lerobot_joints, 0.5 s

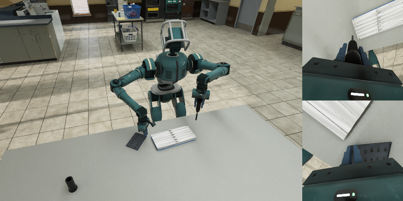R joints 78 65 -95 94 -90 71 -26, 455 -349 49, 1 12 -99, 81 -58 -7, 8. L joints 103 13 -90 75 -78 96 33, 501 20 266, 0 0 -100, -50 -87 0, 35. Torso joints 354. Base. Camera 1366 -572 999, -79 23 -57, 28 96 0
{"right_j1.pos": 77.9, "right_j2.pos": 65.3, "right_j3.pos": -94.6, "right_j4.pos": 94.4, "right_j5.pos": -89.9, "right_j6.pos": 71.2, "right_j7.pos": -25.9, "right_grip.pos": 7, "left_j1.pos": 103.2, "left_j2.pos": 12.6, "left_j3.pos": -90.1, "left_j4.pos": 75.3, "left_j5.pos": -78.3, "left_j6.pos": 96.0, "left_j7.pos": 33.1, "left_grip.pos": 31, "t1.pos": 353.9, "forward.pos": 0.0, "left.pos": 0.0, "turn_left.pos": 0.0}

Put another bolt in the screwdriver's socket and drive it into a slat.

{"right_j1.pos": 78.3, "right_j2.pos": 66.8, "right_j3.pos": -95.2, "right_j4.pos": 90.5, "right_j5.pos": -94.9, "right_j6.pos": 74.3, "right_j7.pos": -21.0, "right_grip.pos": 8, "left_j1.pos": 103.2, "left_j2.pos": 12.6, "left_j3.pos": -90.1, "left_j4.pos": 75.3, "left_j5.pos": -78.3, "left_j6.pos": 96.0, "left_j7.pos": 33.1, "left_grip.pos": 0, "t1.pos": 354.1, "forward.pos": -0.1, "left.pos": -0.2, "turn_left.pos": 0.0}
